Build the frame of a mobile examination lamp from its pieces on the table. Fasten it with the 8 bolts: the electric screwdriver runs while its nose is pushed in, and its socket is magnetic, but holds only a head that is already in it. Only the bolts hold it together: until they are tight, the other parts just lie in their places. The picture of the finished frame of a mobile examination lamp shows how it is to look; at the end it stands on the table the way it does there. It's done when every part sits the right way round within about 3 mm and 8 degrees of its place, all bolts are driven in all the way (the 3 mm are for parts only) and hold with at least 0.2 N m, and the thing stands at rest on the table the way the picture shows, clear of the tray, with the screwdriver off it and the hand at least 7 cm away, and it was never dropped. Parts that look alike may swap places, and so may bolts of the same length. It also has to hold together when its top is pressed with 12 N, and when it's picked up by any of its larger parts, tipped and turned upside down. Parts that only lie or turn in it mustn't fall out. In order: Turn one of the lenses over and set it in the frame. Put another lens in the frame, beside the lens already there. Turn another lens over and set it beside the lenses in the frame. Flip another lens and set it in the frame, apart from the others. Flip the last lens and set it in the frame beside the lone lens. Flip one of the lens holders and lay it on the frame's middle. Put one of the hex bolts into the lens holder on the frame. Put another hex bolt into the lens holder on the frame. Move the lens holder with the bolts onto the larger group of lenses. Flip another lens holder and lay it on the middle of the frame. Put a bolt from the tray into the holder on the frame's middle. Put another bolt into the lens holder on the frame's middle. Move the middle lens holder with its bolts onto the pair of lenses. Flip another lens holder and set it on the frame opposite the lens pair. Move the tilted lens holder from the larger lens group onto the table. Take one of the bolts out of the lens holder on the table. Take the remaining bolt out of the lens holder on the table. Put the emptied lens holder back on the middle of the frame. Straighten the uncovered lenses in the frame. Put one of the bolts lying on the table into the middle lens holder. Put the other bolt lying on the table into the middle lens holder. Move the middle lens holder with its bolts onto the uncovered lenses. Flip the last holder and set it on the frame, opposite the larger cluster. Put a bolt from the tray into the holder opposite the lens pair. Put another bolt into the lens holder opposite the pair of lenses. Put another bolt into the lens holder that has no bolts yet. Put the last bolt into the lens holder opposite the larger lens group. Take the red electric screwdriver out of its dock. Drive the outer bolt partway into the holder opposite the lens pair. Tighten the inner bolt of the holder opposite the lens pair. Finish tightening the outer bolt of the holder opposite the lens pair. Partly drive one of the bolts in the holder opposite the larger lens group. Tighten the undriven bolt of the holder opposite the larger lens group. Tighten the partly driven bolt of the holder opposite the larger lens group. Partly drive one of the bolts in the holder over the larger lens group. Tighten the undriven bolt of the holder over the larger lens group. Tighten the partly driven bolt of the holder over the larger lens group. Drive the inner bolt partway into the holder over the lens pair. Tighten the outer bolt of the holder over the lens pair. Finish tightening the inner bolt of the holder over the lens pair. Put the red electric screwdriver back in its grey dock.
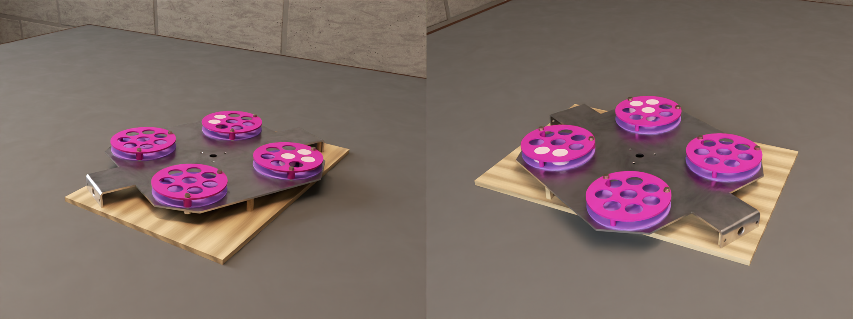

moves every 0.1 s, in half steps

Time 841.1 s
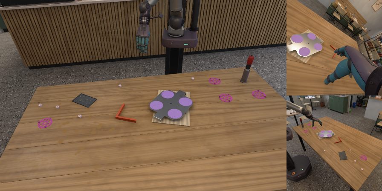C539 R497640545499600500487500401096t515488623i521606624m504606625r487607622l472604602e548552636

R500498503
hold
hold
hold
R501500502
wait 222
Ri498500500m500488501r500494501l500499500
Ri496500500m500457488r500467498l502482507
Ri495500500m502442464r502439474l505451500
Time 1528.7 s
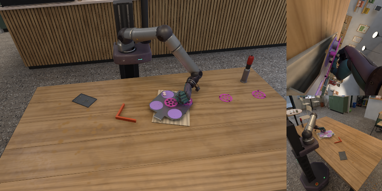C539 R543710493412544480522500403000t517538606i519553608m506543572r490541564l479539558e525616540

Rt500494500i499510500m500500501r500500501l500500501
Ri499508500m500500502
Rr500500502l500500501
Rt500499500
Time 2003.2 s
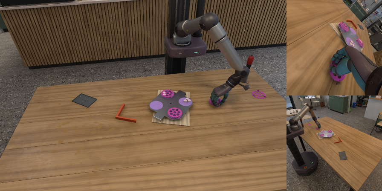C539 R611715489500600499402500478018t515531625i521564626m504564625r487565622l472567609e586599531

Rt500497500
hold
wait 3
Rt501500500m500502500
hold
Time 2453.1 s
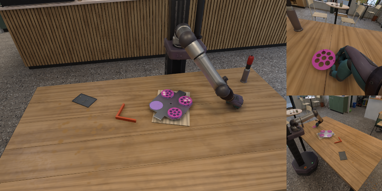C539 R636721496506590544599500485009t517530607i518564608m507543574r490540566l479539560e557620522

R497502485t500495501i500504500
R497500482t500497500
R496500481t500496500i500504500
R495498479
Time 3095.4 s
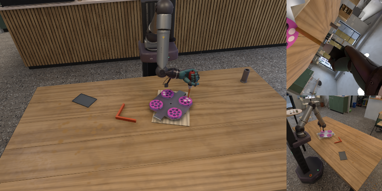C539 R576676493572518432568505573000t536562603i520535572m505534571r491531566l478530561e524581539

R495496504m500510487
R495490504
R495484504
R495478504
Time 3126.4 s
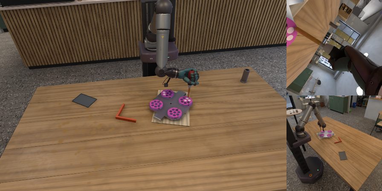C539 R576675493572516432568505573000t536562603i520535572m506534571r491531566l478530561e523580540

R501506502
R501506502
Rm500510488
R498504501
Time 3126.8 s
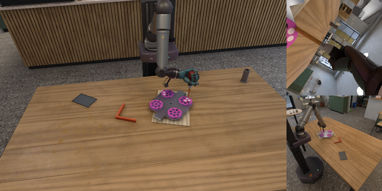C539 R576676493571517432568505573000t536562603i520535572m505534571r491531566l478531561e523581539

hold
hold
hold
hold
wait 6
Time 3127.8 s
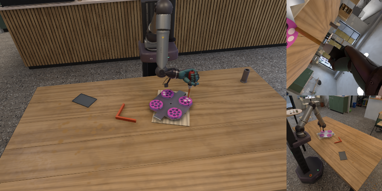C539 R576676493571517432568505573000t536562603i520535572m505534571r491531566l478531561e523581539

Ri500512484
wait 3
R498502501
hold
R498504501
hold
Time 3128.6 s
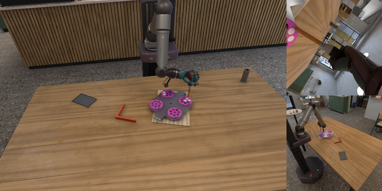C539 R576676493571517432568505573000t536562603i519535572m505534571r491531566l478531561e523581539

hold
Ri501511484
hold
hold
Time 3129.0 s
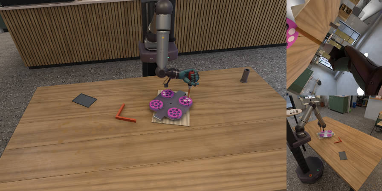C539 R576676493572517432568505573000t536562603i519535572m505534571r491531566l478531562e523581539

hold
R498504501r500510486
hold
hold
hold
Rm501510487l502509488
hold
Ri501511484
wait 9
Rm500509487
hold
hold
hold
hold
Rr499510485
R498502501
R498500501
R497498502m500510487
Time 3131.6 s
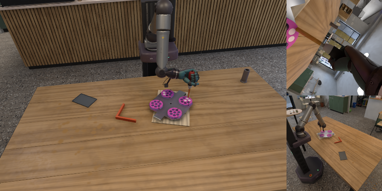C539 R576676493571517432568505573000t536562603i519535572m505534571r491531565l478530561e523581539

R495494504
R495488504
R496482505
R498476504
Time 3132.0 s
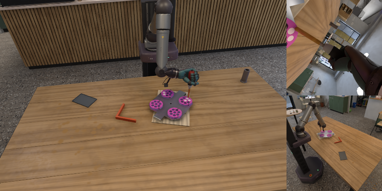C539 R576675493571516432568505573000t536562603i520535572m505534571r491531565l478530561e523580540

R498470504
R496470498
R496474491
R494482475
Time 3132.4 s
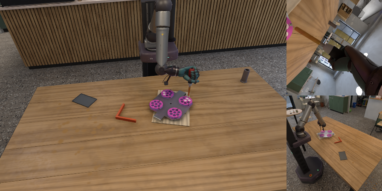C539 R575671493572516432568505573000t536562603i520535572m505534571r491531565l478530561e522578542

R491490457
R491498443
R489506434r500510486
R491508440
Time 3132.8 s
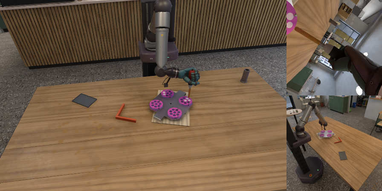C539 R574671485572516432568505573000t536562603i520535572m505534571r491531565l478530561e522580540

R492508451e505526479
R495504469
Rr499510486l502510489
hold
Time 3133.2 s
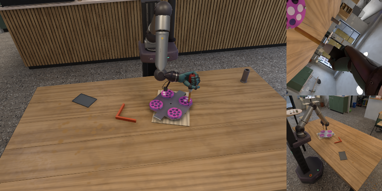C539 R574672478572516432568505573000t536562603i520535572m505534571r491531565l478530561e522583537

hold
hold
hold
hold
hold
hold
Rm501510488
hold
hold
hold
hold
hold
Rm500510488
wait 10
Rr500510487
hold
Rl501510489
hold
hold
Rm500510487
hold
Rr499510486
hold
hold
hold
hold
hold
Rl502510489
hold
hold
hold
hold
hold
hold
hold
hold
hold
Ri501511483
hold
hold
hold
R497500500
R498502497
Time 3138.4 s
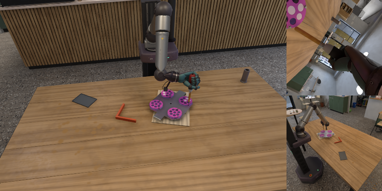C539 R574672478572515432568505573000t536562603i520535572m505534571r491531566l478531561e522583537

R495506494502500499500
R496508491
R495508494i501511484
R498508497
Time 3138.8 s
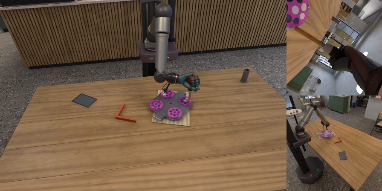C539 R573673477572515432568504573000t536562603i520535572m505534571r491531566l478531561e522585535

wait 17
Rl501510488
hold
hold
hold
hold
hold
hold
hold
hold
Rr500510485
Rl502510488
hold
hold
hold
Rl502510489
hold
Rr499510486
R497500502
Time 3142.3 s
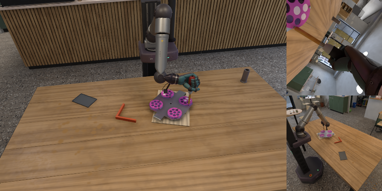C539 R573674477572515432568504573000t536562603i520535572m505534571r491531565l478530561e522586535

R497502502
R498504501
R498504501
hold
R498504501i500512484
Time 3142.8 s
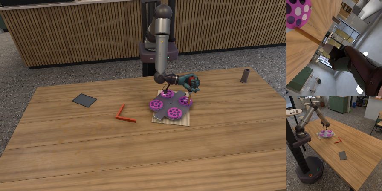C539 R573675476572515432568504573000t536562603i520535572m505534571r491531565l478530561e522586534

R500506500
hold
R500506500
R500506500
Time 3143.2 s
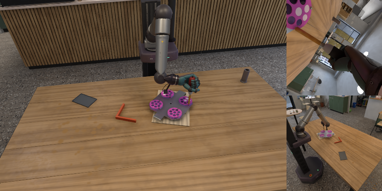C539 R573675476572516432568504573000t536562603i519535572m505534571r491531565l478530561e522586534

hold
R500506503
hold
hold
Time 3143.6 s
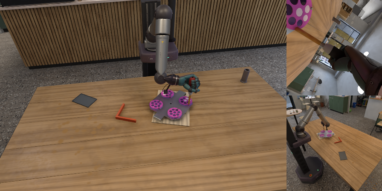C539 R574676476572517432568504573000t536562603i519535572m505534571r491531565l478530561e523587534

hold
hold
R498502501
Ri501511484
hold
hold
hold
Rr500510487
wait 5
R498504501
hold
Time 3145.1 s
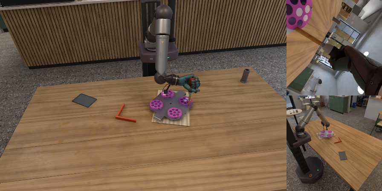C539 R574676476572517432568504573000t536562603i519535572m505534571r491531566l478530561e523587534

R498506501
hold
hold
R498504501
